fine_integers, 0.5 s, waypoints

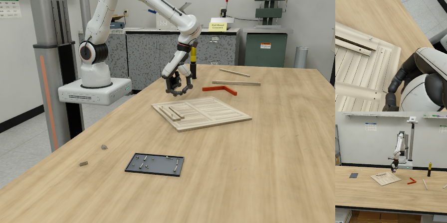R 566 -111 804, 35 12 -93, -87 -34 -37, 0, tips 25 55 154, 26 76 156, 9 62 97, -14 58 86, -30 57 78. Base. Camera 859 -1297 1167, -28 90 -34, 96 29 -1
56581,-11133,80417,-23230,15947,-3167,0,2473,5516,15445,2632,7645,15637,929,6161,9712,-1393,5814,8629,-3033,5730,7807,0,0,0

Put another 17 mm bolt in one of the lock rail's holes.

57544,-14970,80941,-19355,19059,-2655,0,2457,5656,15452,2653,7483,15563,917,6165,9776,-1401,5826,8594,-3016,5715,7847,4,-1,0
